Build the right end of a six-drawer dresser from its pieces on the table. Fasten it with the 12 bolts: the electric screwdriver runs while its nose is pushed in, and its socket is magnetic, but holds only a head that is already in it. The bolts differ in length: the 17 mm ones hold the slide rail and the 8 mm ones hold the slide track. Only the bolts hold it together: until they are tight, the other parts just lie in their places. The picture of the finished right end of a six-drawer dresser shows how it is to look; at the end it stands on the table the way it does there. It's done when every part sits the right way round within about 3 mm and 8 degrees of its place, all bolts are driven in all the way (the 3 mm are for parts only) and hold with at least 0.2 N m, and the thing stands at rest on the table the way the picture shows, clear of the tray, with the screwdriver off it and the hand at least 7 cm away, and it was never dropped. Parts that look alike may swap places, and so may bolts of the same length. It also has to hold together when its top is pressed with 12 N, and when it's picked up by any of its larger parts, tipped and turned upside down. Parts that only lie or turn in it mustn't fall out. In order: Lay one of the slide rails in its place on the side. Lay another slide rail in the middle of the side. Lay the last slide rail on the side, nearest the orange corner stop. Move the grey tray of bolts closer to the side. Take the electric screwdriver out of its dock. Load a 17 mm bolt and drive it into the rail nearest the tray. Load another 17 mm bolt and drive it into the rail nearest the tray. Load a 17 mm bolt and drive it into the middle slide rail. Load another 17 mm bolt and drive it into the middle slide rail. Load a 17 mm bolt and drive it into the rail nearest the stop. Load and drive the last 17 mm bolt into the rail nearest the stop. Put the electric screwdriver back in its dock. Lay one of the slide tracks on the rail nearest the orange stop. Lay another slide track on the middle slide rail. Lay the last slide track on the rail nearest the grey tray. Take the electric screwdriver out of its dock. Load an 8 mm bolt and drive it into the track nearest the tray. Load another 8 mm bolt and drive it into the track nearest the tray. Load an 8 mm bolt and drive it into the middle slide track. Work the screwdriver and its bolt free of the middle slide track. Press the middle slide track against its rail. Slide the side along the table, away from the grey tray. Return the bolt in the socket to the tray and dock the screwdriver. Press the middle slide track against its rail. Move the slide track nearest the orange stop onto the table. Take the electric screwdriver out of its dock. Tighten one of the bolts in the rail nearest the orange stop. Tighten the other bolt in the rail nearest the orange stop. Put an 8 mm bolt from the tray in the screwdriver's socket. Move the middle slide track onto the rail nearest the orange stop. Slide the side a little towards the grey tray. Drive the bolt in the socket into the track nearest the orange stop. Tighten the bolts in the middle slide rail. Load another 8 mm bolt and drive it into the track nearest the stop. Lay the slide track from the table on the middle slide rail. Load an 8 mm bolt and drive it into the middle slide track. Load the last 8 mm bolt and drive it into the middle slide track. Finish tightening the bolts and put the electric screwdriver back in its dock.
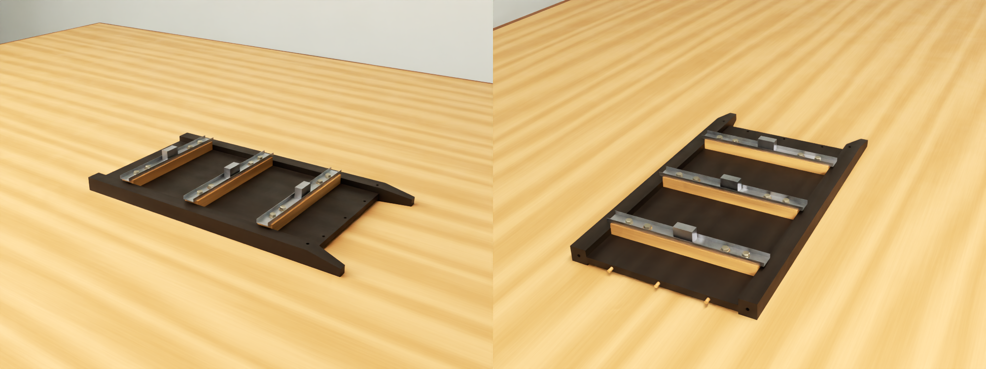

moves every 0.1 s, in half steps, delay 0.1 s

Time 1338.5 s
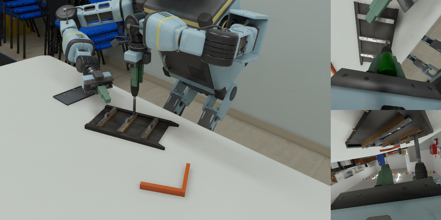C530 R456653525548528417587498550000e397613636 L481638533502600497542502591031e541582487

R487500505508518501500e528574539
R488502504510518503500
R487502505512522503500
R480502510518532504500
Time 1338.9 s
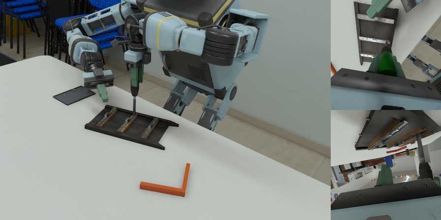C530 R453653527537535414592497538000e402628645 L481638533502600497542502591030e541581487

R473504514519542505500
R473506514518548506500
R474506515516544510500
R479506519517530525500
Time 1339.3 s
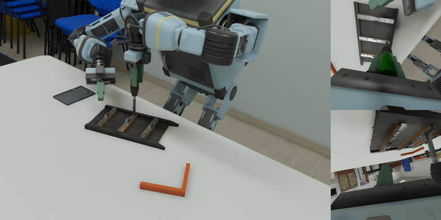C530 R448654530508548413600497508000e408639646 L481638533502600497542502591030e541581487

R488506520520510538500
R501506514522482544500e479468470
R512508509523462543500
R515508509524454540500
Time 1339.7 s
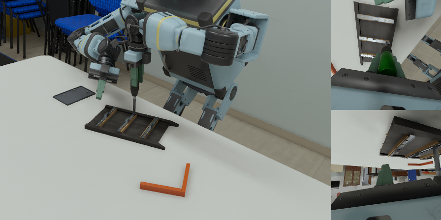C530 R446655534494559420597524510000e408639641 L481638533502600497542502591030e541581487

R514510512522450538500
R513508510521448537500
R513508510517446535500
R514506512515444532500e480452488
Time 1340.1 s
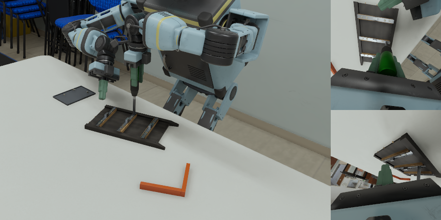C530 R449657536503571430575544548000e403630637 L481638533502600497542502591030e541581487

R513506513513442530500
R511504511512442529500
R513504510511440527500
R515504509509438524500
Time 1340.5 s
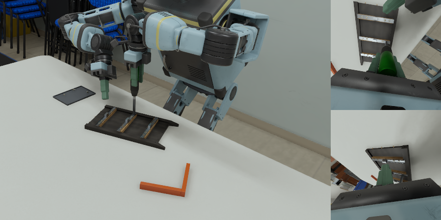C530 R452659539515579441537551578000e400621635 L481638533502600497542502591030e541581487

R514504512507438522500
R513506513503438520500
R514504512502436519500
R514504512500436516500e497478487
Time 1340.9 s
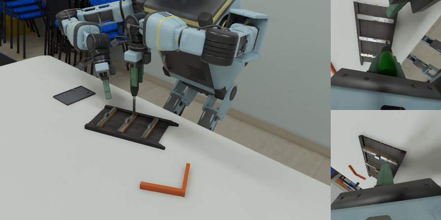C530 R455660541526585453490550586000e398615632 L481638533502600497542502591030e541581487

R514504512498436514500
R513504513496436511500
R514504515495434509500
R515502513492434506500
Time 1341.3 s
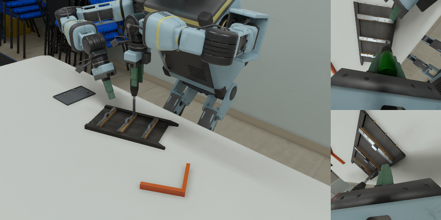C530 R458660544537587467447549569000e398612629 L481638533502600497542502591030e541581487

R517502509491438505500
R516506508491448502500
R518508504493460501500
R522512498496476501500
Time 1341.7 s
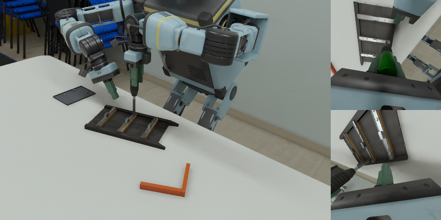C530 R461661546547586479423551538000e399613626 L481638533502600497542502591031e541581487

R525516493497488500500
R524520491
R523520490
R521518491
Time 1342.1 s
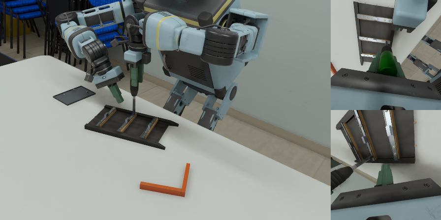C530 R466665545548586482420552530000e400616622 L481638533502600497542502591030e541581487

R519516492
hold
hold
hold
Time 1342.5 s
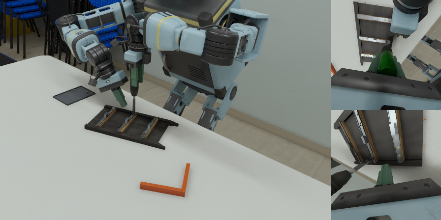C530 R469667544548586482420552530000e402618619 L481638533502600497542502591030e541581487

hold
hold
hold
hold
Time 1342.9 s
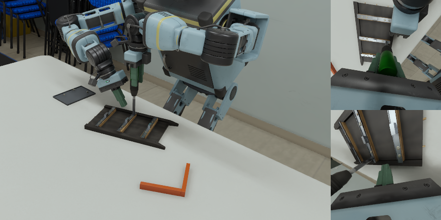C530 R469667544548586482420552530000e402618619 L481638533502600497542502591030e541581487

hold
hold
hold
hold
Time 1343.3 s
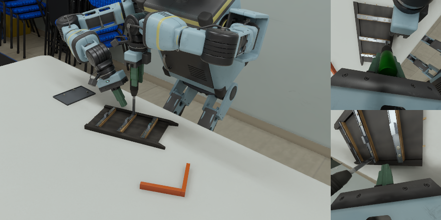C530 R469667544548586482420552530000e402618619 L481638533502600497542502591030e541581487

hold
hold
hold
hold
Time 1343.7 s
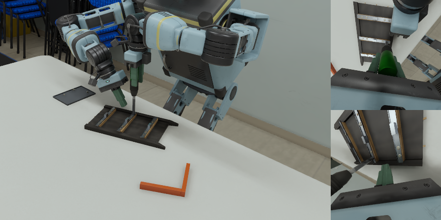C530 R469667544548586482420552530000e402618619 L481638533502600497542502591031e541581487

hold
hold
hold
hold
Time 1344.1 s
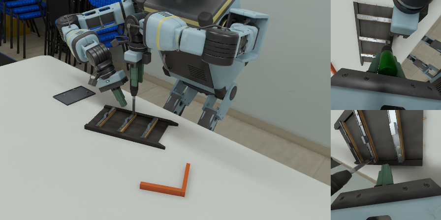C530 R469667544548586482420552530000e402618619 L481638533502600498542502591031e541581487

hold
hold
hold
hold
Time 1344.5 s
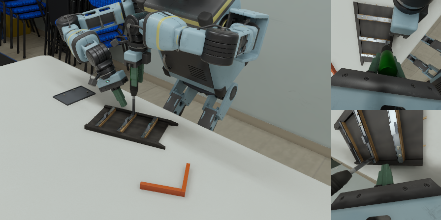C530 R469667544548586482420552530000e402618619 L481638533501600498542502591030e541581487

hold
hold
hold
hold
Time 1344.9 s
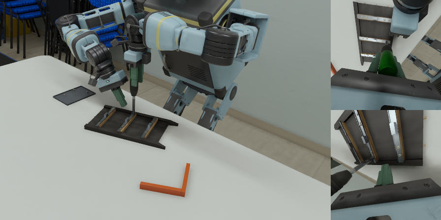C530 R469667544548586482420552530000e402618619 L481638533502600498542502591031e541581487

hold
hold
hold
hold
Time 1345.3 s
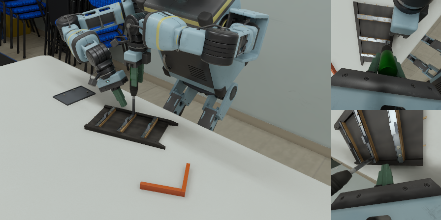C530 R469667544548586482420552530000e402618619 L481638533502600497542502591030e541581487

hold
hold
hold
hold
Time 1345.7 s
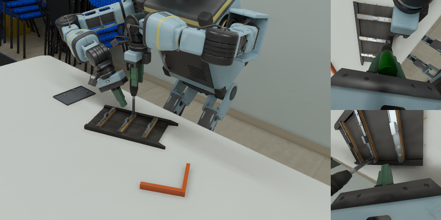C530 R469667544548586482420552530000e402618619 L481638533502600497542502591030e541581487

hold
hold
hold
hold
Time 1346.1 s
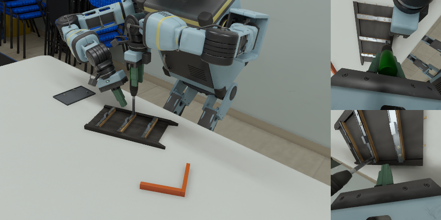C530 R469667544548586482420552530000e402618619 L481638533502600497542502591030e541581487

hold
hold
hold
hold
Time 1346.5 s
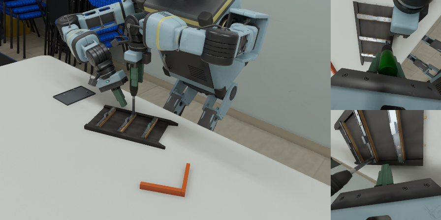C530 R469667544548586482420552530000e402618619 L481638533502600497542502591030e541581487

hold
hold
hold
hold
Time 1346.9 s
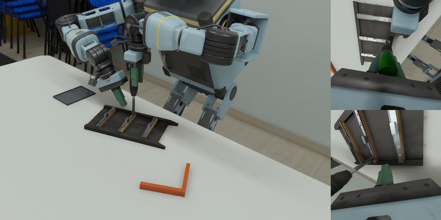C530 R469667544548586482420552530000e402618619 L481638533502600497542502591030e541581487

hold
hold
hold
hold
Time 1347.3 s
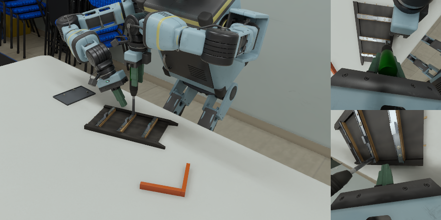C530 R469667544548586482420552530000e402618619 L481638533502600497542502591030e541581487

hold
hold
hold
hold
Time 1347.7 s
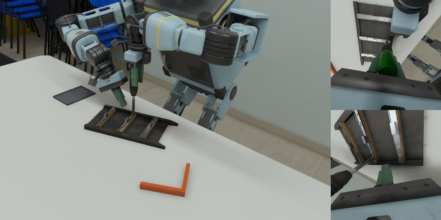C530 R469667544548586482420552530000e402618619 L481638533502600497542502591030e541581487

hold
hold
hold
hold
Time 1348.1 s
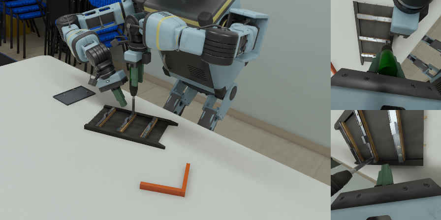C530 R469667544548586482420552530000e402618619 L481638533502600497542502591030e541581487

hold
hold
hold
L499502498500500500490
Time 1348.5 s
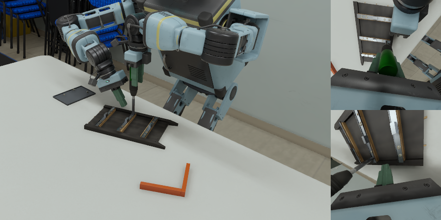C530 R469667544548586482420552530000e402618619 L481638533502600497542502591029e541581487

hold
hold
hold
R499502498
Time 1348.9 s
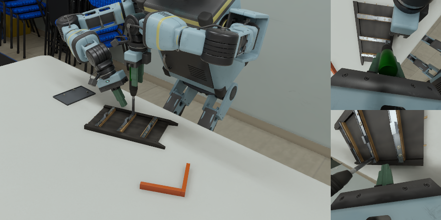C530 R469667544548586482420552530000e402618619 L481638533502600497542502591029e541581487

R496504495
R493508495e499496496
R493510495
R498510497
